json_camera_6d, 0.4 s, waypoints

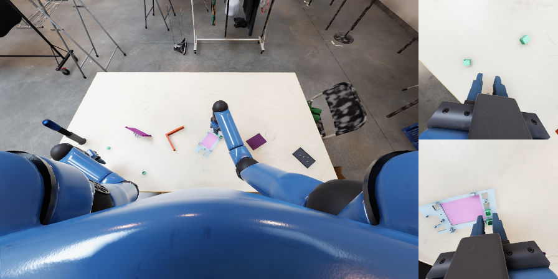R 53 -55 887, 0 45 90, 62 -70 35, 21. L -615 139 783, -6 39 92, 67 -67 32, 27. Base. Head 0 63. Camera 821, 0 -45 -89
{"right": {"position": [0.053, -0.055, 0.887], "rotation": [-0.784, -0.558, 0.274, 0.621, -0.700, 0.352], "gripper": 0.021}, "left": {"position": [-0.615, 0.139, 0.783], "rotation": [-0.738, -0.637, 0.222, 0.673, -0.667, 0.320], "gripper": 0.027}, "base": [0.000, 0.000, 0.000], "head": [0.000, 1.104]}

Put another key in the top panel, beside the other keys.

{"right": {"position": [0.053, -0.055, 0.887], "rotation": [-0.784, -0.558, 0.274, 0.621, -0.700, 0.352], "gripper": 0.021}, "left": {"position": [-0.654, 0.169, 0.763], "rotation": [-0.858, -0.460, 0.230, 0.514, -0.766, 0.385], "gripper": 0.027}, "base": [0.000, 0.000, 0.000], "head": [0.002, 1.104]}
